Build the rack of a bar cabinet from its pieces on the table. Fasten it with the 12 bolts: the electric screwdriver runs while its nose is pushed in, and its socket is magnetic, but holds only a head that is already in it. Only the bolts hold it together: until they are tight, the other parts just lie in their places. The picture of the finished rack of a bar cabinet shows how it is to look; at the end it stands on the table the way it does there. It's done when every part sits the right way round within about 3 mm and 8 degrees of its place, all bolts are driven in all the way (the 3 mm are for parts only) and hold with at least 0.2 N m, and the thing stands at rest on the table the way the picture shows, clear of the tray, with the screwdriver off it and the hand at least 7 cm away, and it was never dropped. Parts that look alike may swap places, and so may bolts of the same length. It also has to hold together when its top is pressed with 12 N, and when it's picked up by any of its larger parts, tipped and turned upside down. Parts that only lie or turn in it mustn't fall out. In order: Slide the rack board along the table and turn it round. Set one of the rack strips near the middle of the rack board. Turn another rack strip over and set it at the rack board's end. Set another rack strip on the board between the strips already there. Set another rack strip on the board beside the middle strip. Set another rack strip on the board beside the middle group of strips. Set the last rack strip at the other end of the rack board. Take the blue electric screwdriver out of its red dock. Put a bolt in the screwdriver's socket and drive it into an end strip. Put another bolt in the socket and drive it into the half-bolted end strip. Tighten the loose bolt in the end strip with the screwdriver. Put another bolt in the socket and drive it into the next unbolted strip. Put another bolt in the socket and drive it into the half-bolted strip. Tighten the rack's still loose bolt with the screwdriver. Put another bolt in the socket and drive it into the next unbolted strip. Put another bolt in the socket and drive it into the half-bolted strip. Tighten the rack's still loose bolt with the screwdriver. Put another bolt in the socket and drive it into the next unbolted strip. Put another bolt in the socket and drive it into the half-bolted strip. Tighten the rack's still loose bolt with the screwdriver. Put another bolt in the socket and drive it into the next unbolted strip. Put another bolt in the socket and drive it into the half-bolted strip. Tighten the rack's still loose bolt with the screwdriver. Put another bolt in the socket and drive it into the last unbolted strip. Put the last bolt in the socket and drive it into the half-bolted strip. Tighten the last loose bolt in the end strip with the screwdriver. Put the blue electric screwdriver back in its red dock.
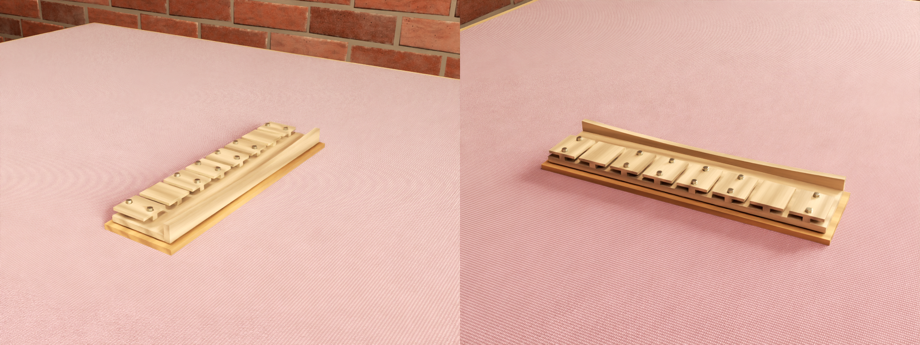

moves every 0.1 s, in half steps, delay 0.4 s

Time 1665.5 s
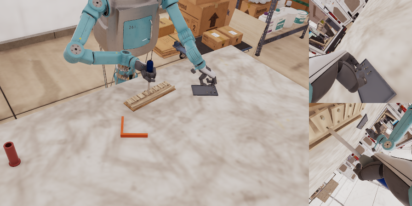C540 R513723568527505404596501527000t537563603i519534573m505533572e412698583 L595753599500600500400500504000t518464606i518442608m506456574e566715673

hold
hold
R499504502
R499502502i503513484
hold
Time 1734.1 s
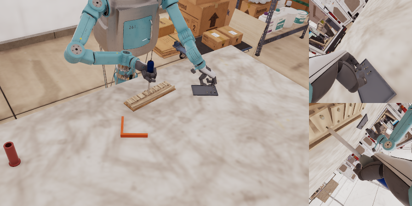C540 R514723568527505404596501527000t537563603i519534573m506533572e413698583 L595753599500600500400500504000t518464606i518442608m506456574e566715673

R499502502m500511485
R500502500
R500502500
hold
hold
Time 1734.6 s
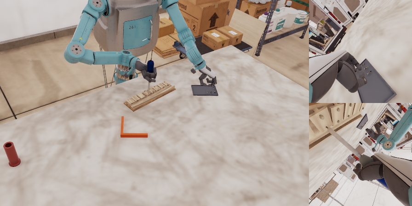C540 R514723568527505404596501527000t537563603i519534573m506533572e413698583 L595753599500600500400500504000t518464606i518442608m506456574e566715673

hold
hold
hold
hold
hold
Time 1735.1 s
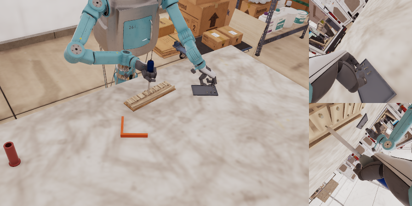C540 R514723568527505404596501527000t537563603i519534573m505533572e413698583 L595753599500600500400500504000t518464606i518442608m506456574e567715673

hold
R501502503
hold
R501500503
R501498503
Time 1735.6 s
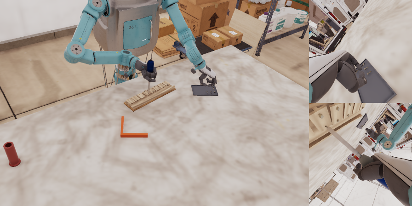C540 R514723568527505404596501527000t537563603i519534573m505533572e413698583 L595753599500600500400500504000t518464606i518442608m506456574e567715673

R499496502
R500496500
R500494500
hold
hold
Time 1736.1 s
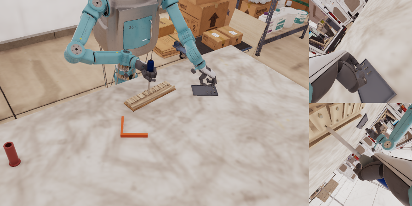C540 R514722568527505404596501527000t537563603i519534573m505533572e413698583 L595753599500600500400500504000t518464606i518442608m506456574e566715673

hold
hold
hold
hold
hold
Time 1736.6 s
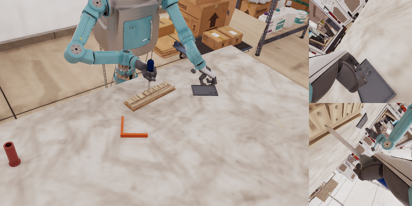C540 R514722568527504404596501527000t537563603i519534573m506533572e413698583 L595753599500600500400500504000t518464606i518442608m506456574e567715673

hold
hold
hold
hold
hold
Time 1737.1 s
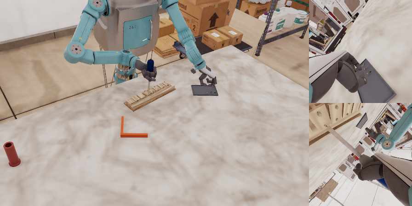C540 R514722568527504404596501527000t537563603i519534573m506533572e413698583 L595753599500600500400500504000t518464606i518442608m506456574e567715673

hold
hold
hold
hold
Rm500511484
hold
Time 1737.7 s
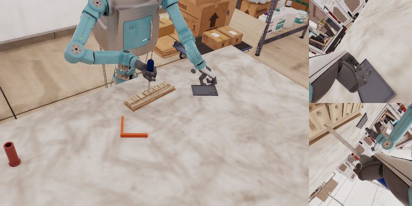C540 R514722568527504404596501527000t537563603i519534573m506533572e413698583 L595753599500600500400500504000t518464606i518442608m506456574e567715673

hold
hold
hold
hold
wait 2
Ri503512483
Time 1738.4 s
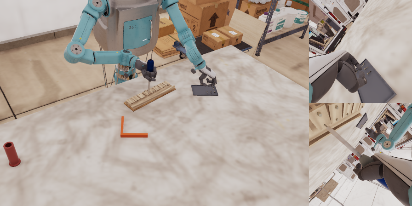C540 R514722568527504404596501527000t537563603i519534573m505533572e413698583 L595753599500600500400500504000t518464606i518442608m506456574e566715673

hold
hold
hold
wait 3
Rm500511485
hold
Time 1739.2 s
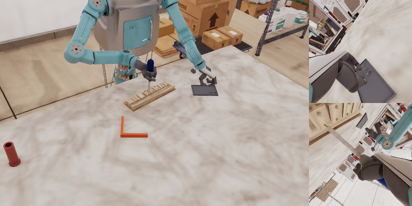C540 R514722568527504404596501527000t537563603i520534573m506533572e413698583 L595753599500600500400500504000t518464606i518442608m506456574e566715673

hold
hold
hold
hold
hold
hold
hold
hold
Ri502512483
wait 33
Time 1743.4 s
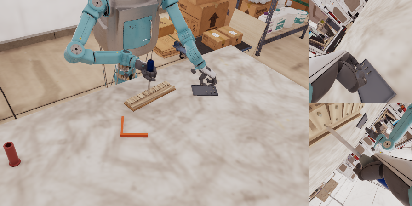C540 R514722568527504404596501527000t537563603i519534573m505533572e413698583 L595753599500600500400500504000t518464606i518442608m506456574e566715673

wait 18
R502500501
hold
hold
hold
R500500500
R500502500
hold
R501502503
R499502502
R500504500m500511486
R500506500
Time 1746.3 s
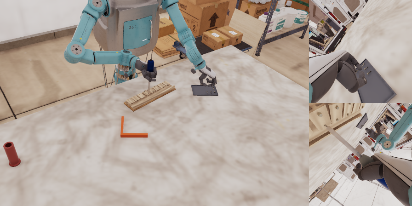C540 R514722568527504404596501527000t537563603i519534573m505533572e413698583 L595753599500600500400500504000t518464606i518442608m506456574e566715673

hold
R499508502
hold
R502508501
R500508500
R500508500
R499508502m500511485
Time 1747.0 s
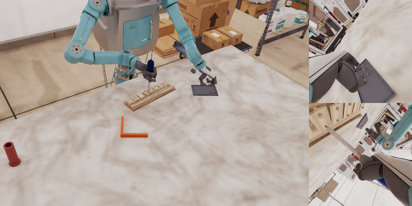C540 R514723568527504404596501527000t537563603i519534573m505533572e413698583 L595753599500600500400500504000t518464606i518442608m506456574e566715673

hold
R499508502
hold
hold
hold
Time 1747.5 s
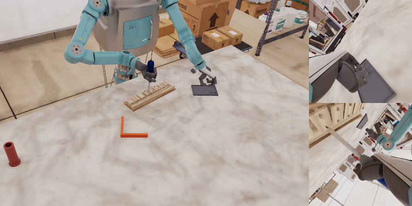C540 R514723568527505404596501527000t537563603i519534573m505533572e413698583 L595753599500600500400500504000t518464606i518442608m506456574e566715673

Rm501511485
hold
hold
hold
R499506502
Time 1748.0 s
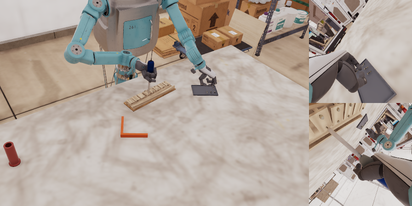C540 R514723568527505404596501527000t537563603i519534573m505533572e413698583 L595753599500600500400500504000t518464606i518442608m506456574e566715673

R499504502
R499502502
R499500502
hold
hold
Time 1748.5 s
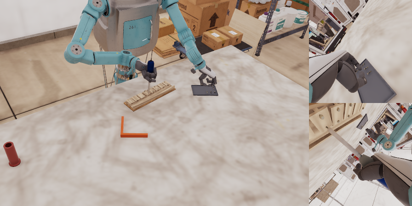C540 R514723568527505404596501527000t537563603i519534573m506533572e413698583 L595753599500600500400500504000t518464606i518442608m506456574e566715673

hold
hold
hold
hold
hold
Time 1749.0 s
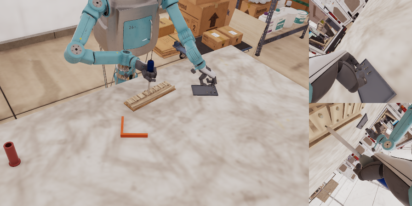C540 R514723568527505404596501527000t537563603i519534573m506533572e413698583 L595753599500600500400500504000t518464606i518442608m506456574e567715673

hold
hold
R502502501
R502500501
R500498500
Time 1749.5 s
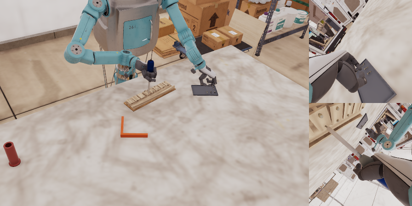C540 R514723568527504404596501527000t537563603i519534573m506533572e413698583 L595753599500600500400500504000t518464606i518442608m506456574e567715673

R499496502
hold
R502494501
Rm500511484
hold
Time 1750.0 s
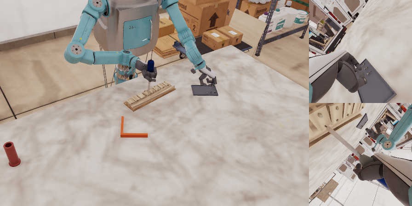C540 R514722568527505404596501527000t537563603i519534573m506533572e413698583 L595753599500600500400500504000t518464606i518442608m506456574e566715673

R499498502
hold
hold
hold
hold
